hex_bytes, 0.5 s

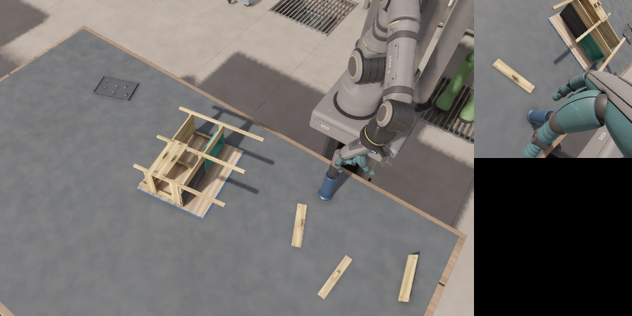R 317 876 604, 33 94 -11, -88 35 33, 48, tips 12 -3 103, 13 79 104, 5 37 62. Base. Camera 1138, 1 81 59, 100 -1 0

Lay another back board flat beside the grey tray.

98591594F7E581FBCBA268078377BC81670E79D800800800800800800
